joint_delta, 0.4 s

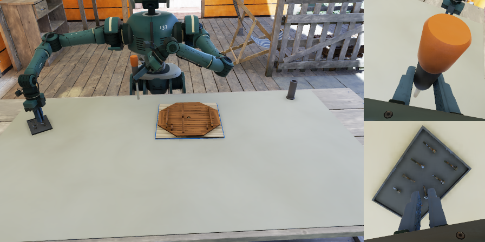R joints 80 81 -97 77 -87 72 -87, 401 -573 35, 1 0 -100, -99 13 -1, 12. L joints 68 26 -56 111 -97 66 -4, 430 -66 268, 13 -79 -60, -99 -17 1, 29. Torso joints 331. Base. Camera 1610 95 793, -83 3 -55, 5 100 -1

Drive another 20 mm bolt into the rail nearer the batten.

R489495497491509487498500 L500500501501500500500471 B500500500
